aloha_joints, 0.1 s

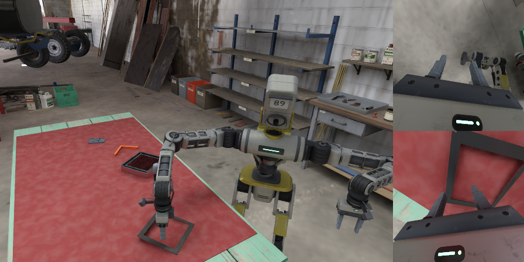R joints 99 54 -114 75 -80 75 87, 512 -379 70, 0 1 -100, -93 -36 0, 60. L joints 83 89 -80 132 -88 92 42, 300 340 133, 0 0 -100, 0 -100 0, 56. Torso joints 334. Base. Camera 1256 -15 894, -87 -27 -40, -31 95 3
[1.451, 1.558, -1.394, 2.299, -1.538, 1.613, 0.741, 0.51, 1.724, 0.934, -1.993, 1.301, -1.394, 1.307, 1.526, 0.54, 0.334, 0.000, 0.000, 0.000]

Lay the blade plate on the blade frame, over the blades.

[1.450, 1.558, -1.395, 2.300, -1.539, 1.612, 0.741, 0.51, 1.709, 0.907, -1.985, 1.197, -1.371, 1.317, 1.693, 0.54, 0.334, 0.000, 0.000, 0.000]
